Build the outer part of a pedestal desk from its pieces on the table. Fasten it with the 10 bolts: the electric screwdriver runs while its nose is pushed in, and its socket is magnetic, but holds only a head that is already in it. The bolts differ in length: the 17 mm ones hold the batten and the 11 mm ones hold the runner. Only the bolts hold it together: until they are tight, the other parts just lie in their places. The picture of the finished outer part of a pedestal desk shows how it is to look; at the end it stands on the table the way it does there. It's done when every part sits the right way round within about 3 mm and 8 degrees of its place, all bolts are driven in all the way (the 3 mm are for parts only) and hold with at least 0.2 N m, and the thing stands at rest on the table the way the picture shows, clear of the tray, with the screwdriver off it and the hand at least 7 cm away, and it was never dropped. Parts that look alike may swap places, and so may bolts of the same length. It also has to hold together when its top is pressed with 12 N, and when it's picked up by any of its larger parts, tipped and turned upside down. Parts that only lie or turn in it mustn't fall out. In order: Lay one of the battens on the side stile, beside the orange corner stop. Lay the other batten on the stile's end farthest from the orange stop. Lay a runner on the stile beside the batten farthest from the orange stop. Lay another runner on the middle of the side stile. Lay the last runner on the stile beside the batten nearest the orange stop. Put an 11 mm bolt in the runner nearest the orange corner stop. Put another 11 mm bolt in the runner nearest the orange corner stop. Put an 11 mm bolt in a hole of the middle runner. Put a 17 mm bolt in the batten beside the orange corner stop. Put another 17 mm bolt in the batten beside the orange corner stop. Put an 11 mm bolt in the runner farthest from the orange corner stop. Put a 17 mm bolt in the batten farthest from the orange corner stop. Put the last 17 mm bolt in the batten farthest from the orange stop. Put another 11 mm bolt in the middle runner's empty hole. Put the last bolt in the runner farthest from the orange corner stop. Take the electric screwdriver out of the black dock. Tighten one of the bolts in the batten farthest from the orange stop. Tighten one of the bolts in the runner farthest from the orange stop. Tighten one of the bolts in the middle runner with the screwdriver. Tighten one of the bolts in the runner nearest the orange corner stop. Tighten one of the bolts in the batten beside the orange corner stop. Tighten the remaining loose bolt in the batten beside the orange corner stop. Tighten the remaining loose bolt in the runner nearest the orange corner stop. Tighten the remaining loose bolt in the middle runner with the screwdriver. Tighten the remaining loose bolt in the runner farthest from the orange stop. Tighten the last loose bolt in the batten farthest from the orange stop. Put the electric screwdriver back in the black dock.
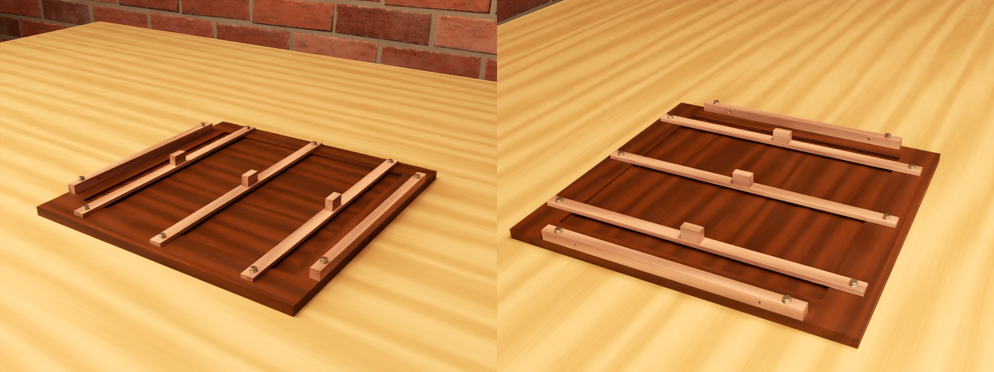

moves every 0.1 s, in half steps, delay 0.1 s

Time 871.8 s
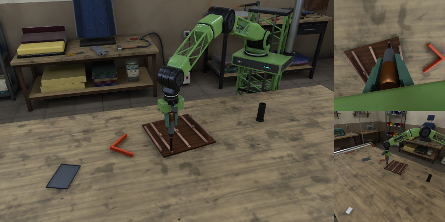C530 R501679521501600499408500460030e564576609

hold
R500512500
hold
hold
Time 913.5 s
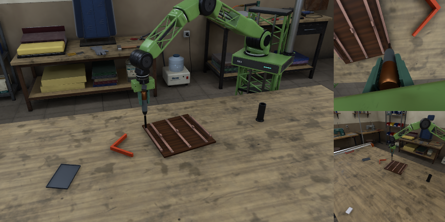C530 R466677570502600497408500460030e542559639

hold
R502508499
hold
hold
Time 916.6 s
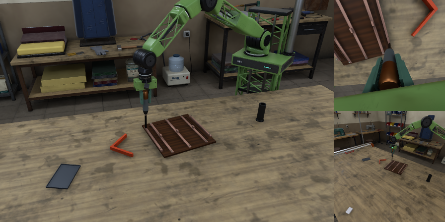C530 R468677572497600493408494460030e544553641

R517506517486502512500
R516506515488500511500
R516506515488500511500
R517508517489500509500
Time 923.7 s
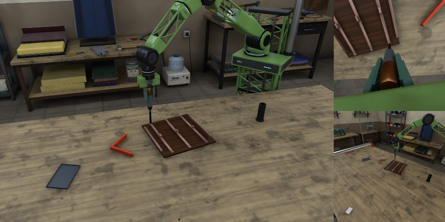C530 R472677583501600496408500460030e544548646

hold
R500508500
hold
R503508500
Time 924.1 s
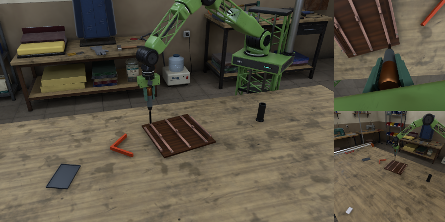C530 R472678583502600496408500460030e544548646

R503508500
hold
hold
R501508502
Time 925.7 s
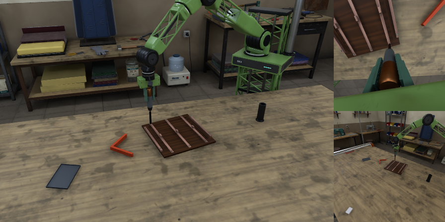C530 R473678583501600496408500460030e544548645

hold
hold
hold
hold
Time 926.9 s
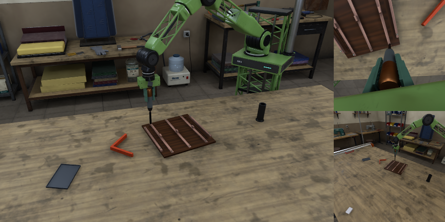C530 R473679583501600496408500460030e544548645

R501510502
hold
hold
hold
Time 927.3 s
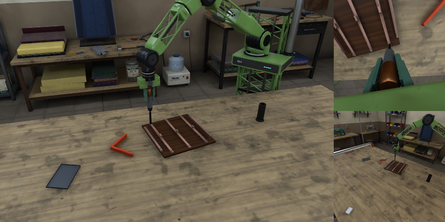C530 R473679583501600496408500460030e544548645

hold
hold
R500510500
hold
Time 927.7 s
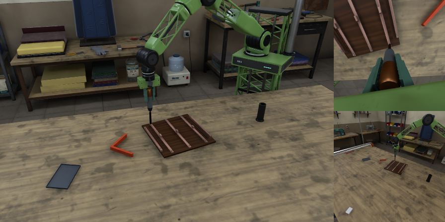C530 R473679583501600496408500460030e544548645

hold
R501510502
hold
hold
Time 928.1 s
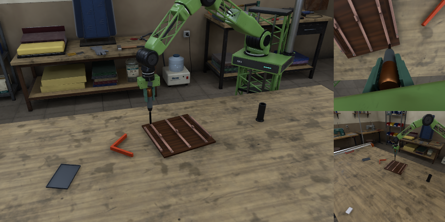C530 R472679583502600496408500460030e544549645

hold
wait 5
R501508502
hold
R504504499501500502500
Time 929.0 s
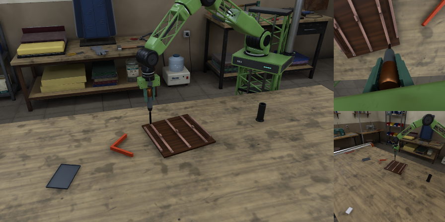C530 R472679583502600496408500460030e544549645

R507502499503500503500
R514504498504500507500
R519506497505500512500
R522504494505500514500
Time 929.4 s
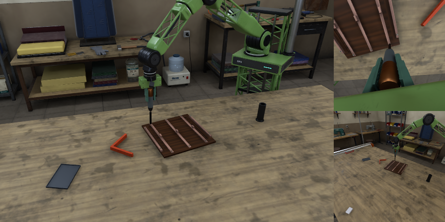C530 R474679582497600497408497460030e546547644

R523506493503500513500
R523508493503500513500
R524508494503500513500
R524508494502500514500
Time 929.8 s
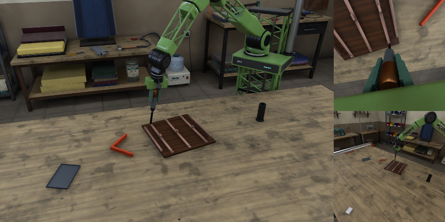C530 R478679581484599502410486460030e553542641

R524510494502500511500
R523510493502500511500
R523512493502500511500
R522510494502500509500
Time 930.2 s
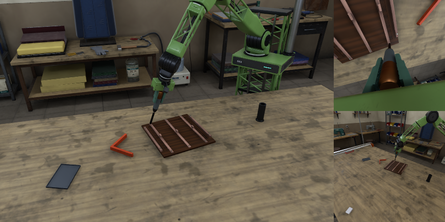C530 R483680580471595506412475459030e559540637

R522508494500500506500
R516500497498500501500
R511488498499500498500
R503478500500500500500
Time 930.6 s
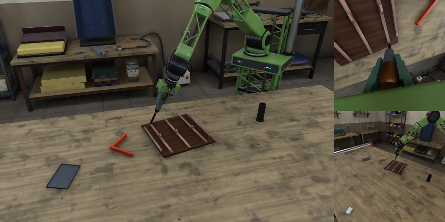C530 R486681579463592508414469458030e563539634

R501468502
R500470500
R500478500
R500486500
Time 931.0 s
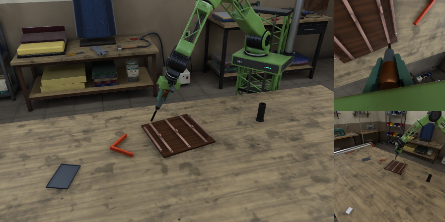C530 R487675579463593508414469458030e565536635

hold
hold
hold
hold
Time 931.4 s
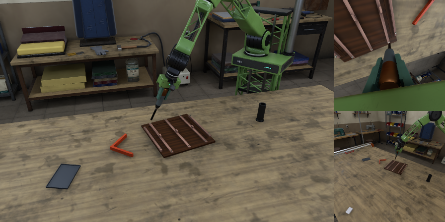C530 R487674579463593508414469458030e566535636

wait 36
R501498504499500498500
R504496510498500494500
R509492522498500486500
R514492531497500479500
R515490538495500473500
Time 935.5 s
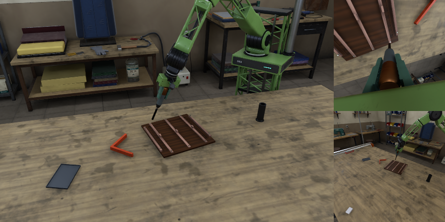C530 R488673581468594507413473459030e565533638

R517488541492500470500
R517486544492500470500
R519488542492500470500
R513496533493500474500
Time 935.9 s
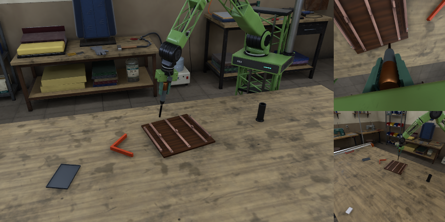C530 R491671589487599502409489460030e560529647

R508502525494500481500
R505506514496500490500
R504506507
R503506500
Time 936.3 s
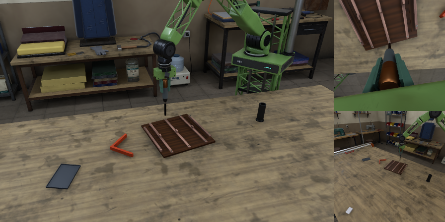C530 R493671595501600498408500460030e556529652

R500502500
hold
hold
hold
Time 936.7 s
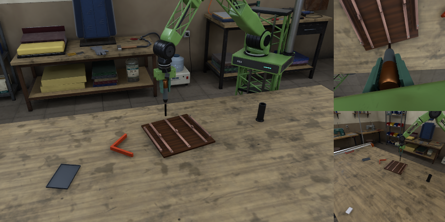C530 R494672595502600498408500460030e556529652

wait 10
R502500499
R502506493
R504512489
R501512492
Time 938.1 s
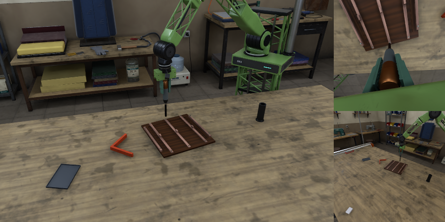C530 R494673594502600498408500460030e556530651

R500508497
R500506500
R500508500
R500508500
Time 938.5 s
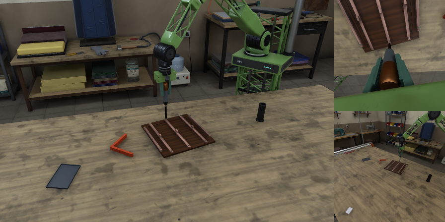C530 R494676594502600498408500460030e555531650

R500508500
R500508500
R500510500
hold
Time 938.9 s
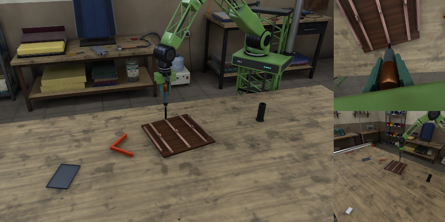C530 R494677593501600498408500460030e555532649

hold
hold
R503506500
hold
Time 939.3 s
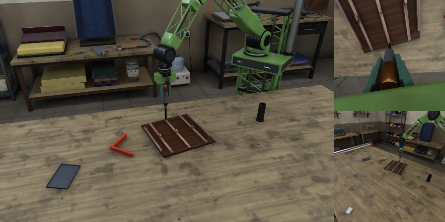C530 R494677593501600498408500460030e555533649

R500506500
R500508500
hold
hold
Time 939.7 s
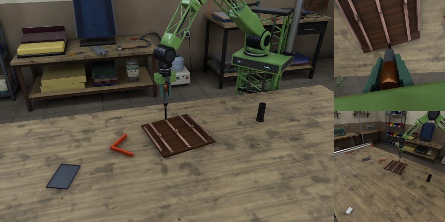C530 R494678594501600498408500460030e555533649

hold
R502508499
hold
R500508500
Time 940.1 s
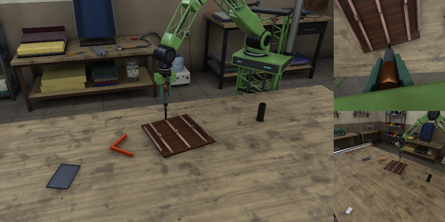C530 R494678593501600498408500460030e555533649

R501508502
hold
R502508499
hold
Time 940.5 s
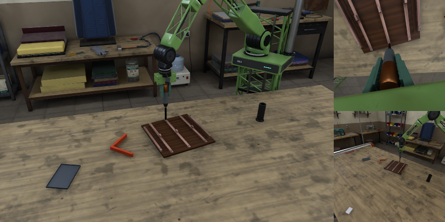C530 R494678594501600497408500460030e554533649

R500510500
hold
hold
hold
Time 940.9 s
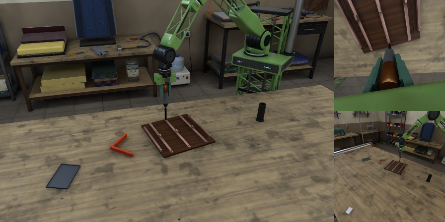C530 R494678594501600498408500460030e554533649

hold
hold
R503510500
hold
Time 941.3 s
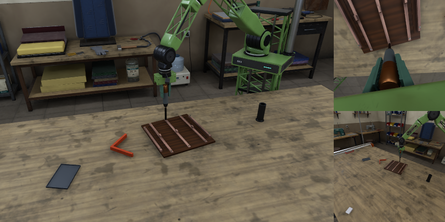C530 R494678594501600498408500460030e554533649

hold
R500508500
hold
R500510500
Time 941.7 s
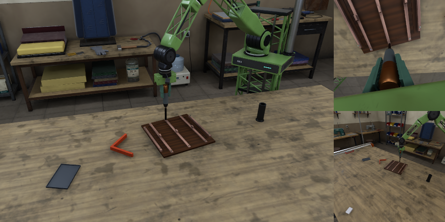C530 R494679594501600498408500460030e554533649

hold
hold
hold
R503510500
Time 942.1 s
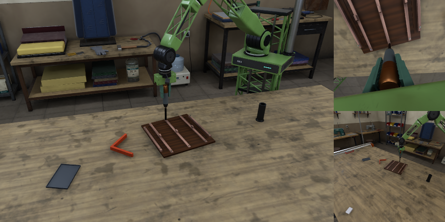C530 R494679594501600498408500460030e554533649

hold
hold
R500510500
hold
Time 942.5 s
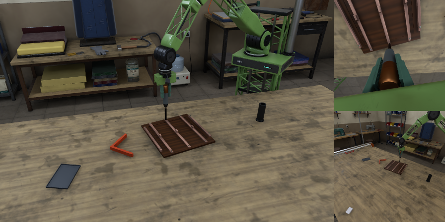C530 R494679594501600498408500460030e554533649

hold
hold
R500510500
R500512500
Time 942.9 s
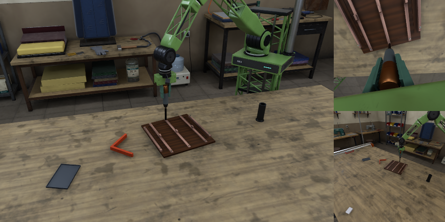C530 R494679594501600498409500459030e554534649

hold
R503510500
hold
hold
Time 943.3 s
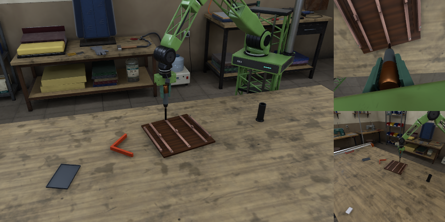C530 R494679594501600498408500460030e554534649

R500510500
hold
hold
hold
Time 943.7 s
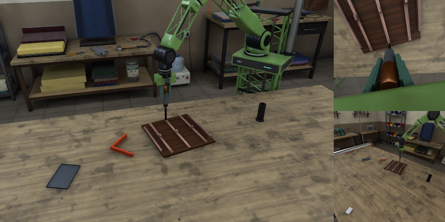C530 R494679594501600498408500460030e554534649

hold
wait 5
R503508497502500499500
R506506495504500502500
R509504492507500505500
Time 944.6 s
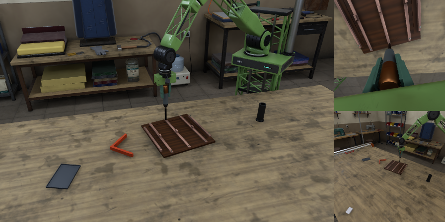C530 R494679593501600498408500460030e554534648

R514506488509500508500
R517508485511500509500
R520508483512500511500
R521508482512500511500
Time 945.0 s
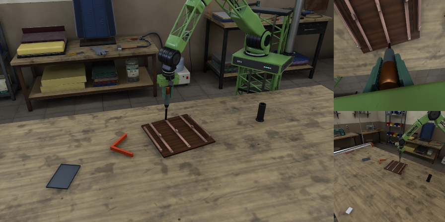C530 R496679591493600506409496460030e559534644

R520510480511500509500
R520512480509500508500
R520512480509500508500
R520512480508500506500
